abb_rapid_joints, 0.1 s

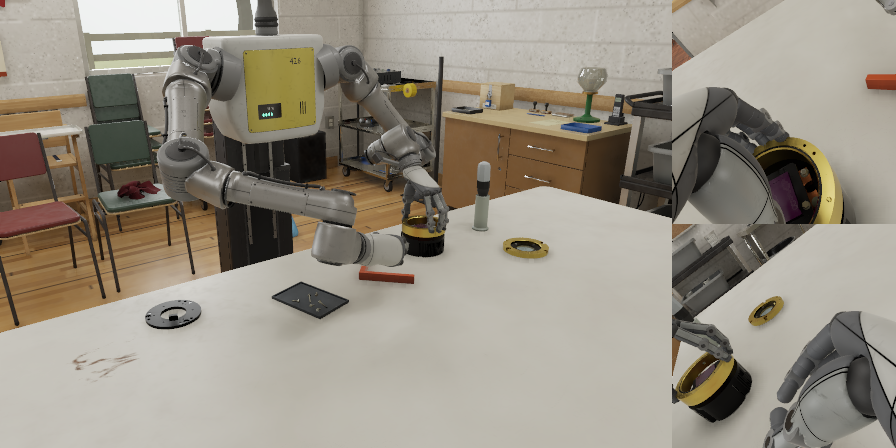R joints 55 36 -63 73 134 -57 -7, 581 -1 99, -73 54 -43, 63 77 -10, 0, tips 18 39 122, 19 62 124, 7 47 81, -11 44 72. L joints 8 43 -43 137 4 -84 66, 471 202 81, 5 -12 -99, -100 -7 -4, 101, tips 9 7 134, 27 -107 136, 7 -114 135, -11 -113 131. Torso joints 735. Base. Camera 1480 -739 583, -78 52 -35, 56 83 -2
T_ROB_R: MoveAbsJ [55.3,35.5,-62.5,73.3,133.9,-56.5,-6.7], vmax, fine, tool0;
T_ROB_R: g_MoveTo 0.0;
T_ROB_R: Set_thumb [17.8,39.3,122.3];
T_ROB_R: Set_index [19.2,62.2,124.2];
T_ROB_R: Set_middle [6.6,46.7,80.6];
T_ROB_R: Set_ring [-10.6,43.5,71.5];
T_ROB_L: MoveAbsJ [7.8,43.0,-43.1,137.4,3.8,-84.0,66.3], vmax, fine, tool0;
T_ROB_L: g_MoveTo 100.5;
T_ROB_L: Set_thumb [9.2,6.6,133.8];
T_ROB_L: Set_index [26.6,-106.7,136.3];
T_ROB_L: Set_middle [7.0,-113.6,134.8];
T_ROB_L: Set_ring [-11.0,-113.4,131.2];
Set_torso [734.7];
Set_base [0.0,0.0,0.0];

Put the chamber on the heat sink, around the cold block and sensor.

T_ROB_R: Set_thumb [18.0,39.0,122.7];
T_ROB_R: Set_index [18.9,61.7,124.4];
T_ROB_R: Set_middle [6.6,46.7,80.7];
T_ROB_R: Set_ring [-10.6,43.5,71.8];
T_ROB_L: MoveAbsJ [7.4,42.9,-43.3,137.2,3.3,-83.5,66.3], vmax, fine, tool0;
T_ROB_L: g_MoveTo 85.8;
T_ROB_L: Set_thumb [5.2,-20.0,135.9];
T_ROB_L: Set_index [24.5,-93.9,138.4];
T_ROB_L: Set_middle [6.9,-104.5,135.4];
T_ROB_L: Set_ring [-10.8,-108.3,132.2];
Set_base [0.0,0.2,0.0];
